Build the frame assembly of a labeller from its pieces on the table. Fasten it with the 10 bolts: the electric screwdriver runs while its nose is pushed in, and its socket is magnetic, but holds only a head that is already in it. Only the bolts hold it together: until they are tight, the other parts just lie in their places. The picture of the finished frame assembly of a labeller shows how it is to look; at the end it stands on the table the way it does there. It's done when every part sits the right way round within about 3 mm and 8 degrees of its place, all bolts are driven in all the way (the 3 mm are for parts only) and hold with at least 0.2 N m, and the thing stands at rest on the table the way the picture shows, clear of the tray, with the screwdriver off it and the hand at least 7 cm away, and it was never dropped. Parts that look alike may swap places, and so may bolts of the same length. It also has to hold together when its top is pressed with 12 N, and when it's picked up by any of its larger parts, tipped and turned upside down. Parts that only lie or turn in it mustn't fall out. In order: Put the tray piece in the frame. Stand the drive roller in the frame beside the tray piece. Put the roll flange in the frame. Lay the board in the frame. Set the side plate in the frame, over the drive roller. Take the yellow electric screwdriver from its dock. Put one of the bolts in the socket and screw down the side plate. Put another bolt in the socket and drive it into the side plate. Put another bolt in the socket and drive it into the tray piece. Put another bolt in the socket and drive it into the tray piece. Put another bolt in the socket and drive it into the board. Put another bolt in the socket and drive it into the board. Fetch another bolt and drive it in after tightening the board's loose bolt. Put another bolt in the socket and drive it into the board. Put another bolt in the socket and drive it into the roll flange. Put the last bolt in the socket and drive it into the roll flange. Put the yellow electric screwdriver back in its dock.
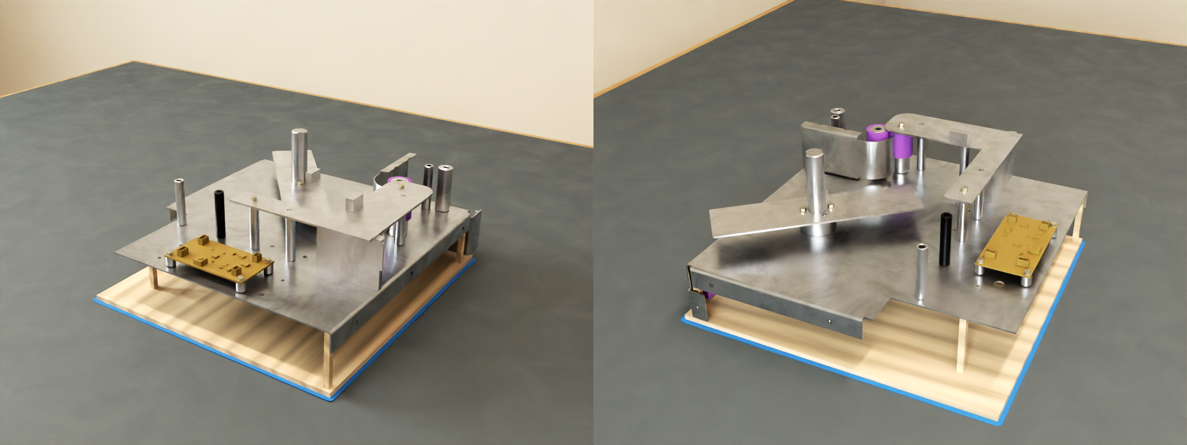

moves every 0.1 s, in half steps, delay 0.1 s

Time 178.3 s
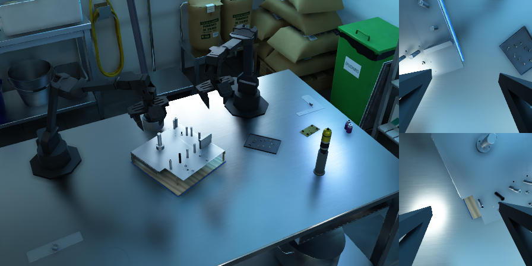C539 R448768583498600500590501543066 L511768620501600501591499542066

R498484500499500496500 L500488500496500501500
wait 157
L500488500496500503500
hold
hold
hold
hold
hold
hold
hold
hold
hold
hold
hold
hold
hold
hold
hold
hold
hold
hold
hold
hold
R494480489499504494500 L498492488497496507500
R487474474498512490500 L495498472497492517500
R477474447500524490500 L494510450498484527500
R467478423500534488500 L496520428498476535500
R455482402502544487500 L501526409499468545500
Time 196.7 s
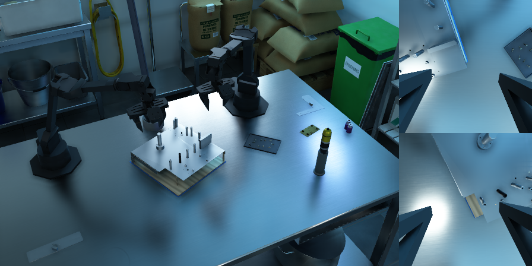C539 R446768579499600501593501537066 L510770617492600502588506546066

R447490389502552487500 L504530392499460553500
R437494383502558487500 L514526378498452561500
R427494381500560488500 L525520370497448565500
R417494382500562488500 L535508370497446563500
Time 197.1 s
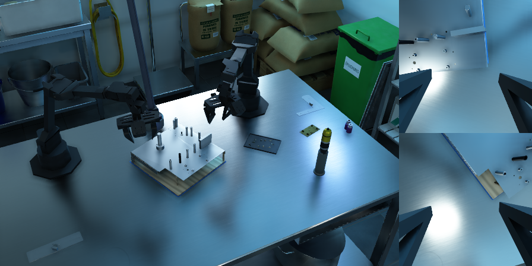C539 R439771562502600503600498509066 L511777601465594500572527564066

R409496384500564488500 L542498379494448562500
R404496389500564488500 L541488398495456552500
R399498393500564488500 L535482417493464542500
R394498402500564488500 L524480441493474530500
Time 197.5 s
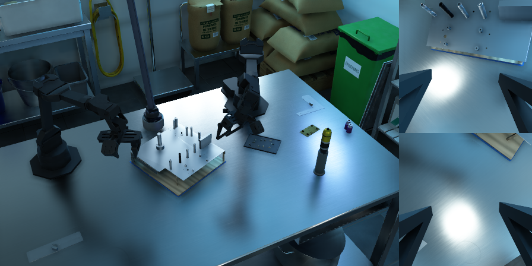C539 R425774543506600503596495474066 L518779583440579486540544580066

R389500409500566488500 L514480461493484519500
R384502416498566488500 L505478481
R381502423498566488500 L497474496492498503500
R376502430498566488500 L494472501
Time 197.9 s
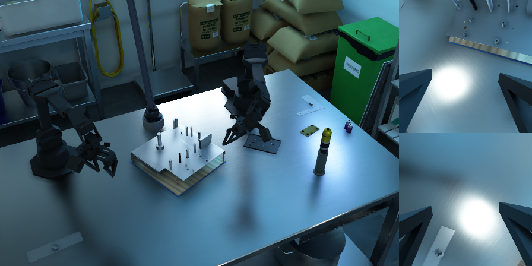C539 R407778528510599502580493441066 L521779577434573480529548583066

R374502436498568488500
R369502443498570488500
R366504452496570489500
R361506461496570490500
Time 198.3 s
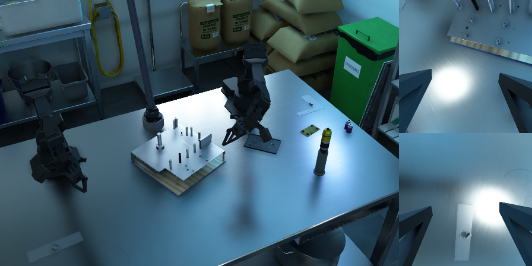C539 R387782517514599499552492415066 L520779577434572480529549583066

R359508469496570490500
R359508479496572490500
R358508486496572490500
R357508496494574491500
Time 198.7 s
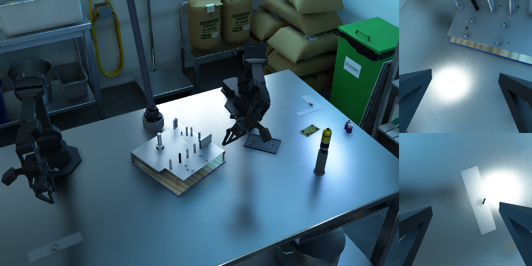C539 R364786512516599494514492401066 L520779577434572480529549583066

R356510502494574491500
R356512512494576491500
R360514522494576491500
R363514531492578491500
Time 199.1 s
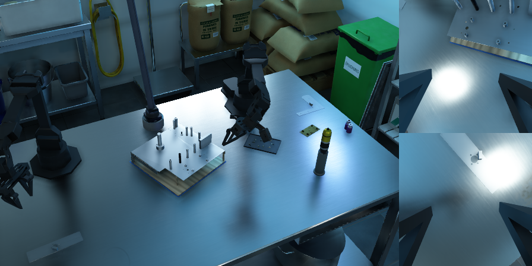C539 R341791513517598488473493404066 L520779577434572480529549583066

R365516539492578491500
R368516549492580491500
R372518558492580491500
R401512551493562495500
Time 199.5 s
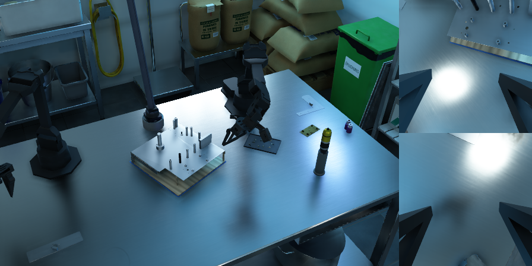C539 R320796520514597481434495425066 L520779577434572480529549583066

R441502532493538497500
hold
hold
hold
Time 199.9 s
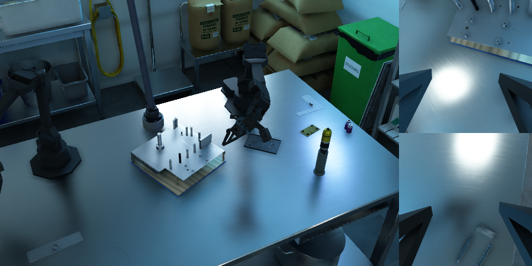C539 R310799525512597477419496441066 L520779577434572480529549583066

hold
R492486501494506501500
R464496524494528499500
R427506551493552497500
R403514573493572495500
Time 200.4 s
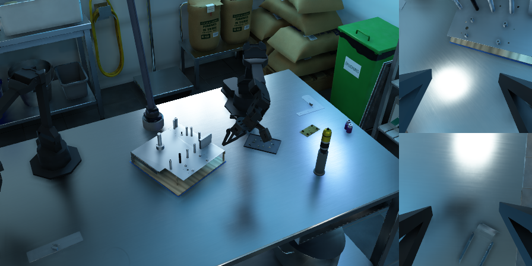C539 R306800528511596476413497450066 L520779577434572480529549583066

R401516584493576495500
R420512577493566497500
R440508563494554499500
R461500543494536499500
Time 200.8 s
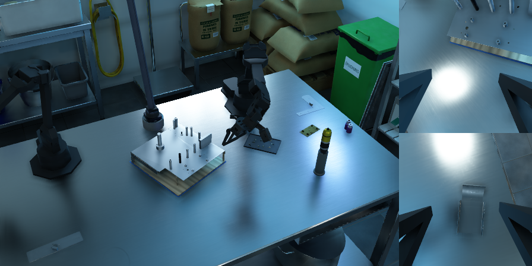C539 R292804541504596472401500486066 L520779577434572480529549583066

R476496524494522501500
R487492508
R494490499496502503500
R497488494
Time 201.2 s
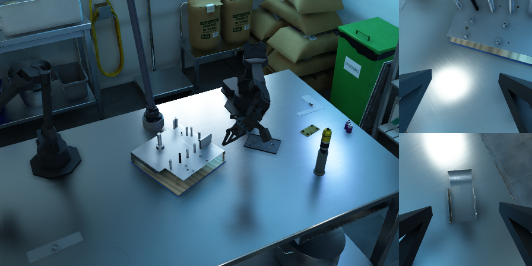C539 R289805544502596471400501495066 L520779577434572480529549583066

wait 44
R499498496
R502512500498500500493
R505530503
R507546507498500498500
R508556511498502498500
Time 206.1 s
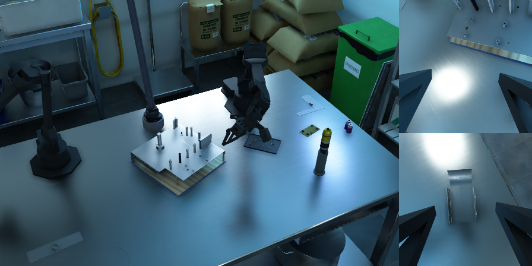C539 R290808545503596471400501494059 L520779577434572480529549583066

R509560515
R509558517498504498500
R509550517
R506538513
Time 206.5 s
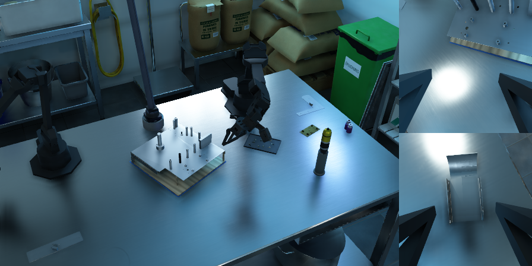C539 R292818547504595470400502495059 L520779577434572480529549583066

R502524510500504500500
R499510504
R496498499498502502500
R495492495
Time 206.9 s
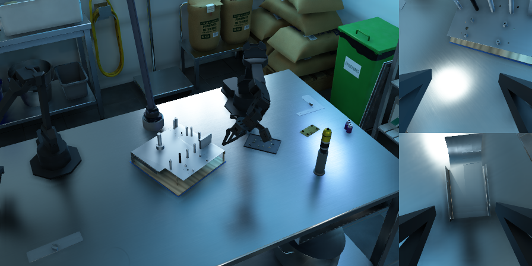C539 R292822549504595470400503496059 L520779577434572480529549583066

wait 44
R495494495
R499504492498500500500
R500516490
R500528486
R499532484498498500500
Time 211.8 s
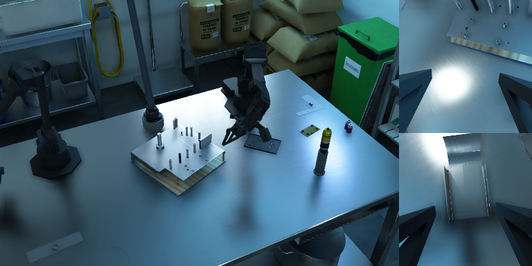C539 R292823548504595470400503496059 L520779578434573480529549583066

R499532484
R500528486
R500522490
R501516492
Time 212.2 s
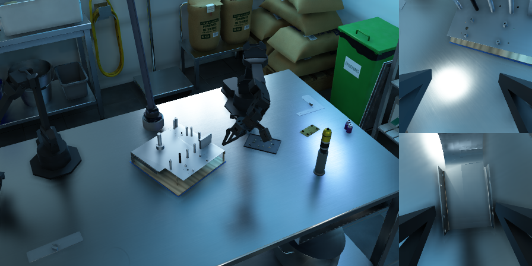C539 R292828546504595470400503495059 L520779578434573480529549583066

hold
R499502494
R497496494498500502500
R495492493496500503460
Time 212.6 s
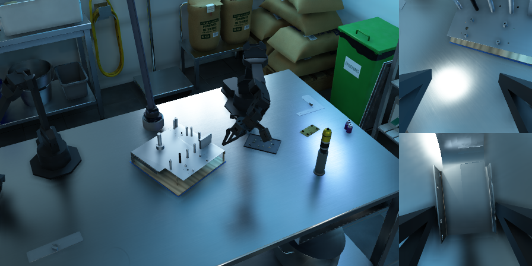C539 R292829546504595470400503495059 L520779578434573480529549583066

R495492493496500503460
R495492493496500503460
R495492493496500503490
R495492495498500502490
R495492495498500502490
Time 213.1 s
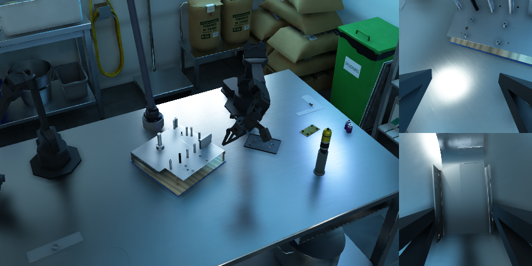C539 R292829546504595470400503495049 L520779578434573480529549583066

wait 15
R495488493496500503500 L491476497494502501500
R493478493497500505500 L480484487493502505500
R490466491 L461494474490504510464
R490456490495498507500 L441506463488504514500
R493450481495494507500 L428512456487504516500
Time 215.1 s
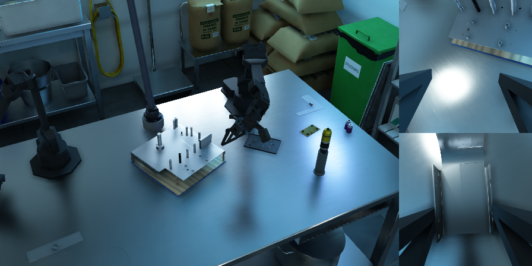C539 R292828546504595470400503496049 L518780576432571480528550582058

R497448472493488509500 L419512453487502518500
R507450456495478509500 L421512455487502520500
R516454436494466511500 L430508461489502518500
R528460416494456513500 L444502469490502514500
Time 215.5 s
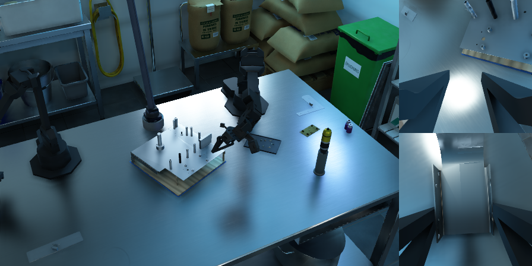C539 R293823543504595470401501489049 L506785569426563478524556579030

R538462400491446516500 L461492476491500510500
R552466388491440516500 L477484486
R563468382489436518500 L493472493490500504500
R577468381487434518500 L502466498
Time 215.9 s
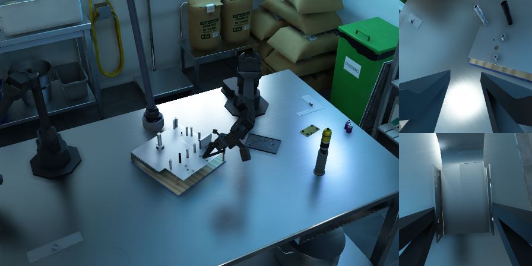C539 R300819528506595468408493461049 L500788567423560478522558578030

R588470386487434516500
R597470390486436515500
R602470397486440515500
R608470405484442515500
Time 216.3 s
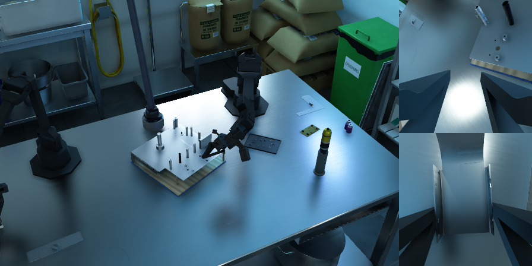C539 R314816512511594466430483431049 L500788567423559478522559578030

R613470414484442513500
R618472419484442513500
R621470425484444511500
R626472432482446511500
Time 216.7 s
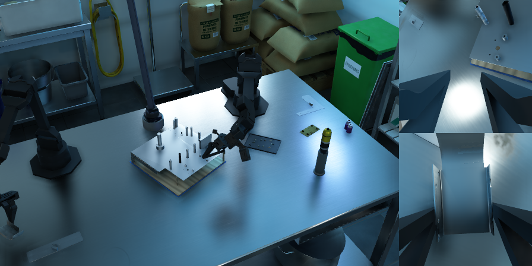C539 R332813499516592465456474414049 L500788567423559477522559578030

R630470439482446511500
R633470447482448511500
R636470453481448509500
R639468460481448507500
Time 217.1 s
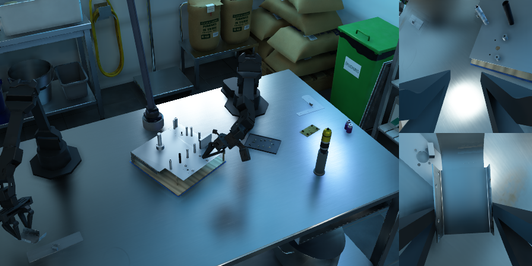C539 R353811491521591464485466407049 L500788567423559477522559578030

R639468468481450507500
R640466474481452505500
R641468482481452505500
R642468488481452505500
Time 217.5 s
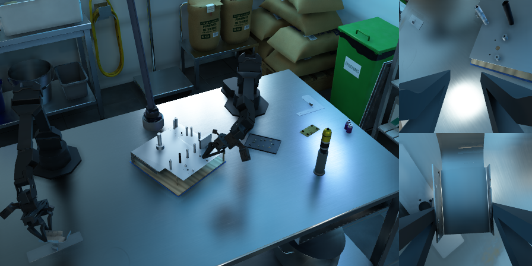C539 R374809488528589464513460409049 L500788567423559477522559578030

R641468496481454505500
R642468502480454503500
R644468510480454503500
R643468516480454503500
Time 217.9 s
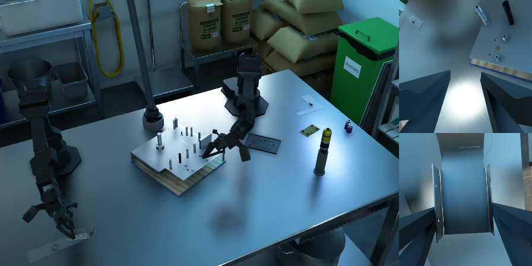C539 R396807489534588466537454419049 L500788567423559477522559578030

R642468523480456501500
R639468529480456501500
R636468534480456499500
R635468540482458499500
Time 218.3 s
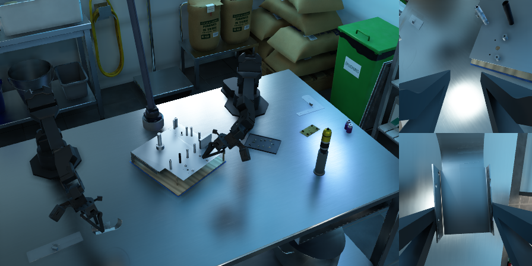C539 R418805494540586468557449435049 L500788567423559477522559578030

R634468546482458499500
R633468553482460499500
R630468561482458499500
R627468566481458497500
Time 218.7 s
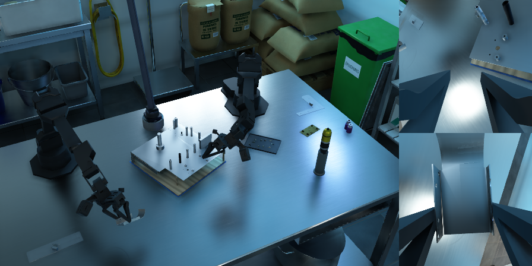C539 R438803502546584472570446454049 L500788567423559477522559578030

R622468571481458497500
R616468576481460497500
R613466580481460495500
R612466586483460495500
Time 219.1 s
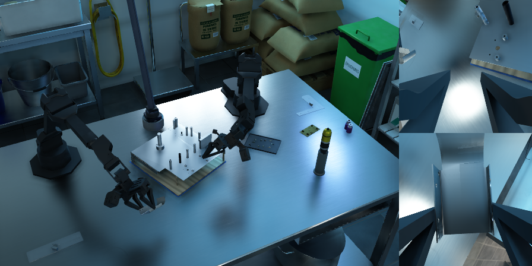C539 R456801514552582476579443475049 L500788567423559477522559578030

R609466591483462493500
R595468579485468492500
R564470554489478494500
hold
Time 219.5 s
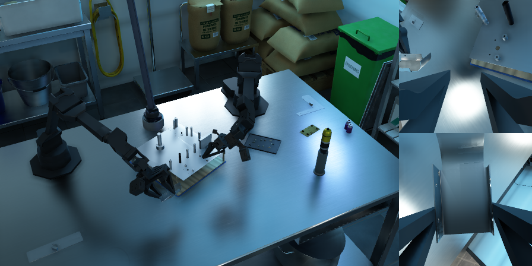C539 R471800529557580482581442496049 L500788567423559477522559578030

R514474498
hold
hold
hold
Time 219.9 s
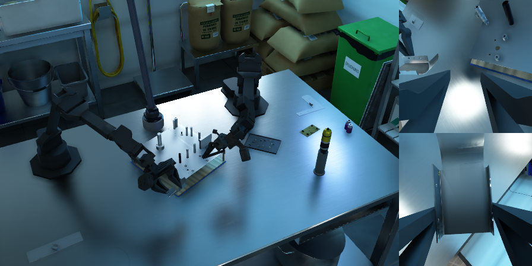C539 R474799531558580483581441499049 L500788567423559477522559578030

R520476511493494495500
R546472541489484496500
R569470571487472494500
R584468597485466492500
